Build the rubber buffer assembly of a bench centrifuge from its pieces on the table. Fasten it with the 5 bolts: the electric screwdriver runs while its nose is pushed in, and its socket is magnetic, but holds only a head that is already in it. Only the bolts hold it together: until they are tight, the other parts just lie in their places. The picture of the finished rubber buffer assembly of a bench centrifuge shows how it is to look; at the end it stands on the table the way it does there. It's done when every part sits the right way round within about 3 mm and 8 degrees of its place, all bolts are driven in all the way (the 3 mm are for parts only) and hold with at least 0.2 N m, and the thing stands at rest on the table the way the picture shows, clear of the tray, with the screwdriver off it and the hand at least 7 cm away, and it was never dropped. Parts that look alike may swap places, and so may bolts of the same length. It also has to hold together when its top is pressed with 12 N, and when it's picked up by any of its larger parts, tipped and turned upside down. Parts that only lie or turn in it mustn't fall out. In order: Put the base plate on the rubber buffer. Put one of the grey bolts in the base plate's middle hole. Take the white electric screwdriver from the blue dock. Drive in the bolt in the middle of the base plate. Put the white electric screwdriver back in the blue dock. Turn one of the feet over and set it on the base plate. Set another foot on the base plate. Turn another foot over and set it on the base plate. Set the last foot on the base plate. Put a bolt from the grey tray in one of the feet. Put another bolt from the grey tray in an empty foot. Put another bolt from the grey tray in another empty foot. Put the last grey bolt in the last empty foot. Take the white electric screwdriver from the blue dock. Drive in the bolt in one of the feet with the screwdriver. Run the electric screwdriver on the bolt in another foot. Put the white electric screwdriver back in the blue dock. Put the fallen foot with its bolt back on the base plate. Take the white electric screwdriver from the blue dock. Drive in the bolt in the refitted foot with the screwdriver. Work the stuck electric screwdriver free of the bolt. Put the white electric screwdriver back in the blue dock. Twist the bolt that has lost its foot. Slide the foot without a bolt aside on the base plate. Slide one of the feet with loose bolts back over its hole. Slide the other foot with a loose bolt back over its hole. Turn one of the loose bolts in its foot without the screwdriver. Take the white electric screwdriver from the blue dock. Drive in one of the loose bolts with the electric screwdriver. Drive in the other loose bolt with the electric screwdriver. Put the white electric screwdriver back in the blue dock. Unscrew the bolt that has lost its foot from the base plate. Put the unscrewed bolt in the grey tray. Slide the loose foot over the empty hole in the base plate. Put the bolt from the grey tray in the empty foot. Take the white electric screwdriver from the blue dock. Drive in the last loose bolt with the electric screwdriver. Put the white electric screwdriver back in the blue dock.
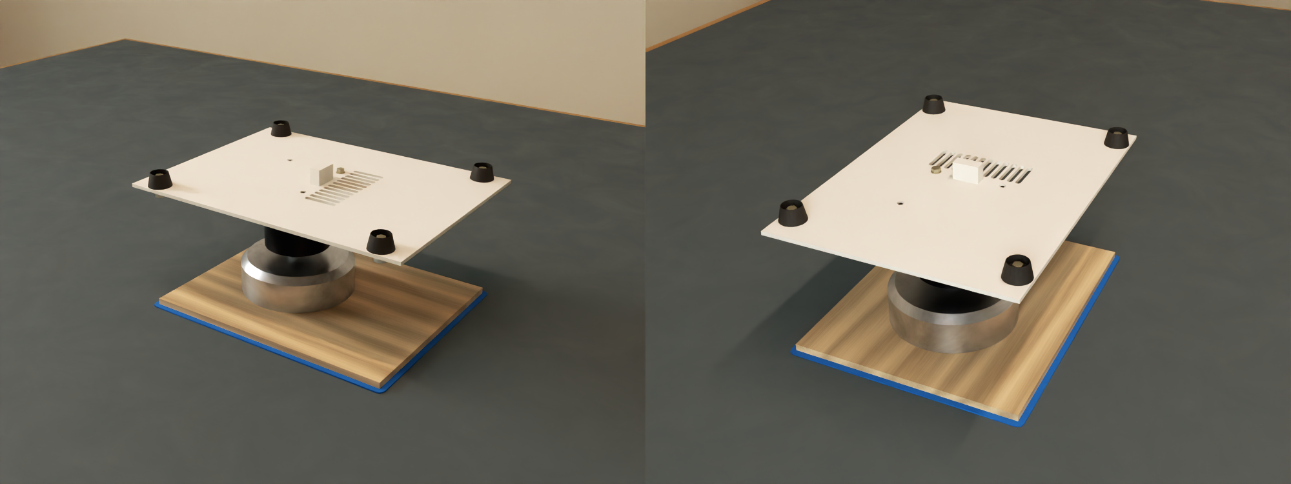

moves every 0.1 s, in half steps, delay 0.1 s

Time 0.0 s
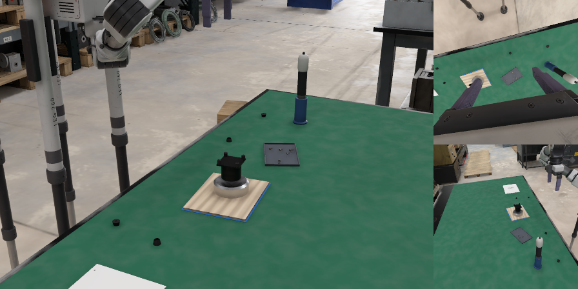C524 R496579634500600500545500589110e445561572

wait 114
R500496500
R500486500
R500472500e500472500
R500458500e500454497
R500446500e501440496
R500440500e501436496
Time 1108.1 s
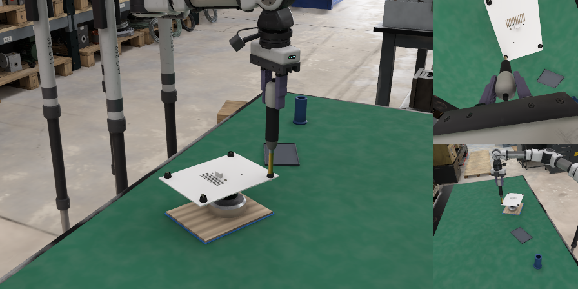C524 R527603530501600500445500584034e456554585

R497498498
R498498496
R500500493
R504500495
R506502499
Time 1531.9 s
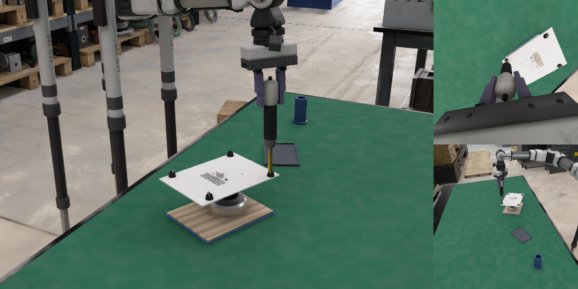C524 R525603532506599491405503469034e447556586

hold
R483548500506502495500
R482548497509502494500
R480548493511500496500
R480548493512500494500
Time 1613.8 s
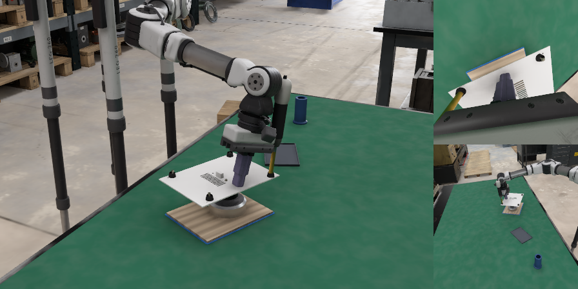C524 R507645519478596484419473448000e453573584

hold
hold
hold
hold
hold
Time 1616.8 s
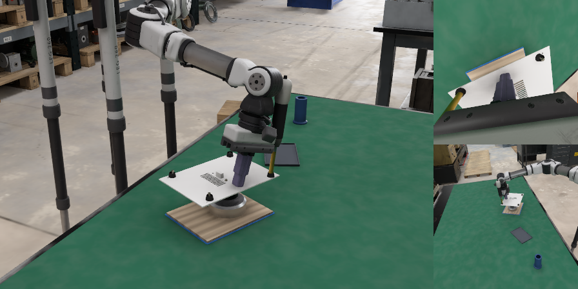C524 R507645519477596483419471449000e453573584

hold
hold
hold
hold
hold
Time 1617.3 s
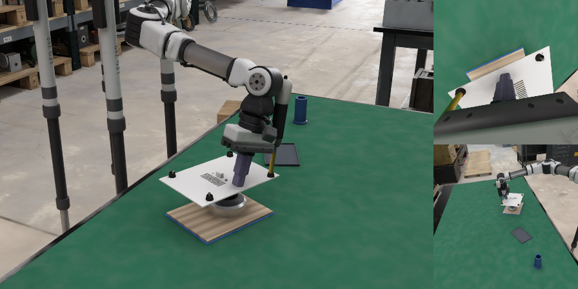C524 R507645519477596484419471449000e453573584

hold
hold
hold
R493548502495500514500
R493548502495500514500
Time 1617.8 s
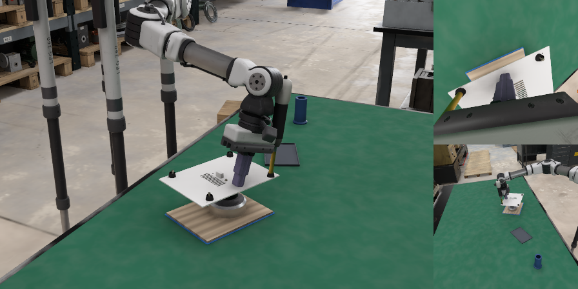C524 R507645519476596483419471449000e453573584

hold
R492548501494498515500
R493550500492498517500
hold
hold
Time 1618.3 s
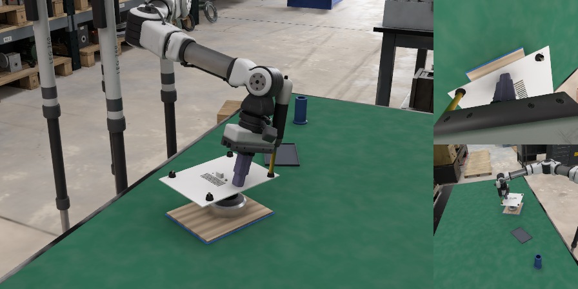C524 R507645519476596484419471449000e454573584

hold
hold
hold
hold
R493550500
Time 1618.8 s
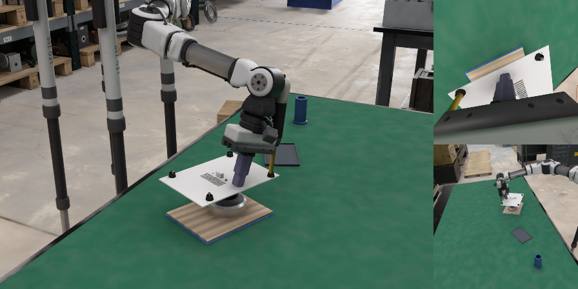C524 R507645519475596484419470449000e454573584

hold
hold
hold
hold
hold
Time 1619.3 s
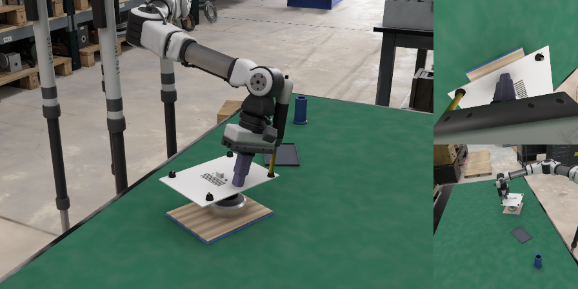C524 R507645519475595483419470449000e454573584

hold
hold
hold
hold
hold
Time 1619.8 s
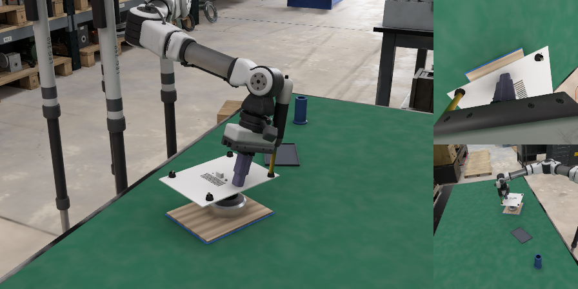C524 R507645519475595481420469449000e453572584

hold
hold
hold
hold
hold
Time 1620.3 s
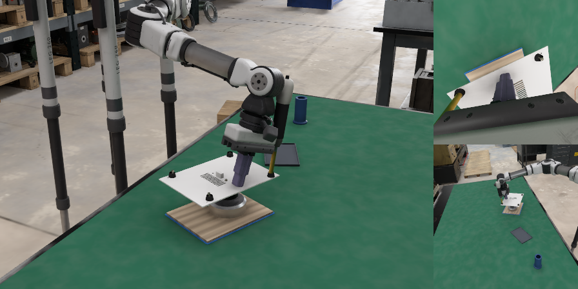C524 R507645519475595481420469449000e453572584

hold
R493550500498500516500
hold
R493550500495500516500
hold
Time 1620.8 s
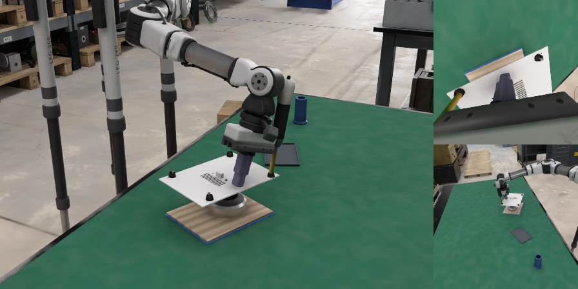C524 R507645519475595481420469449000e453572584

R493548500494502518500
R493548500497502518500
hold
hold
hold
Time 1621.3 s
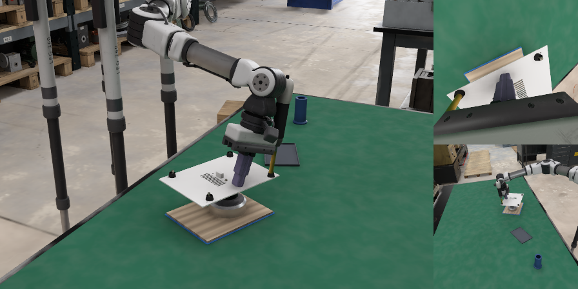C524 R507645519473595482420468450000e454572584

hold
hold
hold
hold
hold
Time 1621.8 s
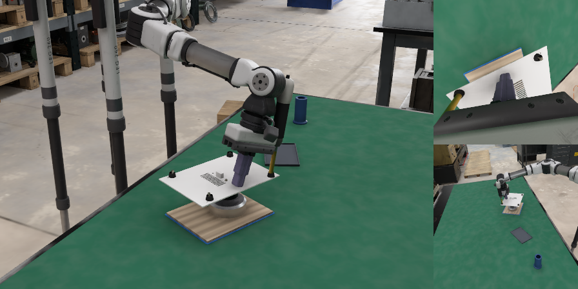C524 R507645518473594481420467450000e454572584

hold
hold
hold
hold
hold
